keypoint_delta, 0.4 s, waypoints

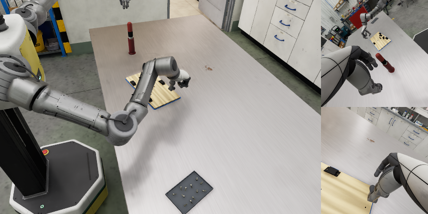R 84 739 959, -11 98 17, 84 0 55, 16, tips 16 28 122, 17 73 124, 7 47 80, -11 44 71. L -235 522 1531, 0 100 0, -47 0 88, 49, tips 13 -18 134, 26 -84 135, 7 -84 135, -11 -43 71. Base. Camera 794, 0 67 74, 100 0 0

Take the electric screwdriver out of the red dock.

R499499501497501497504501502t500500500i500500500m500500500r500500500 L499500501498500503502500495t500500500i500500500m500500500r500500500 B532409500
